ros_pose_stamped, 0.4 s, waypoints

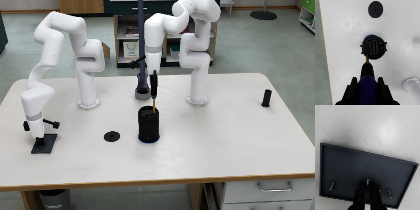R 432 -530 28, 0 0 -100, 99 17 0, 9. L 424 45 357, 0 0 -100, -100 -5 0, 35. Camera 1772 -24 1119, -83 5 -56, 6 100 0
right_pose: {position: {x: 0.4320, y: -0.5297, z: 0.0281}, orientation: {x: -0.645, y: -0.764, z: 0.001, w: 0.000}}
right_gripper: {position: 0.0085}
left_pose: {position: {x: 0.4242, y: 0.0450, z: 0.3566}, orientation: {x: 0.725, y: -0.688, z: -0.002, w: 0.000}}
left_gripper: {position: 0.0347}

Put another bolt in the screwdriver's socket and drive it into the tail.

right_pose: {position: {x: 0.4317, y: -0.5307, z: 0.0271}, orientation: {x: -0.642, y: -0.767, z: 0.001, w: 0.000}}
right_gripper: {position: 0.0005}
left_pose: {position: {x: 0.4242, y: 0.0450, z: 0.3576}, orientation: {x: 0.725, y: -0.688, z: 0.000, w: 0.003}}
left_gripper: {position: 0.0000}
